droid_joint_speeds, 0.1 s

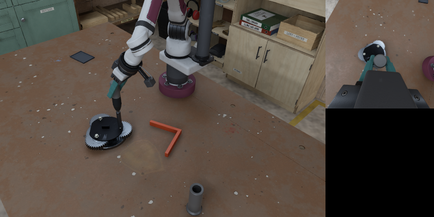R joints -30 24 101 -54 79 99, 373 81 204, 13 -48 -86, -97 -26 0, 31. Camera 737 746 758, -50 -57 -65, -75 66 0

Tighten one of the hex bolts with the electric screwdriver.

[0.00, 0.00, 0.00, 0.00, 0.00, 0.00, 1.00]
